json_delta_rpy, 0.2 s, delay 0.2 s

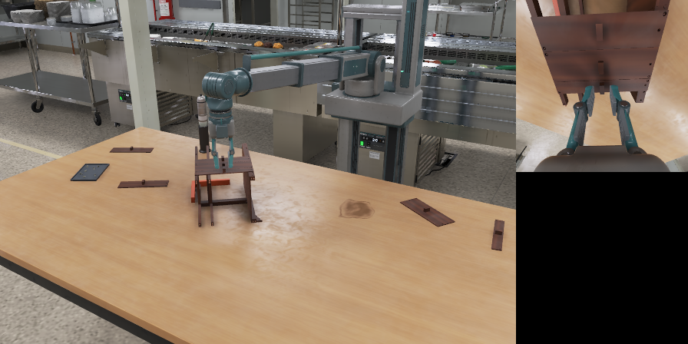R 1042 -14 185, 0 1 -100, -63 77 0, 26. Base. Camera 2147 845 763, -76 -51 -40, -55 84 -3

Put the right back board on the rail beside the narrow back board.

{"arm": {"position": {"x": -17.1, "y": -43.7, "z": 4.6}, "rotation": {"roll": -0.1, "pitch": 0.0, "yaw": -0.9}}}
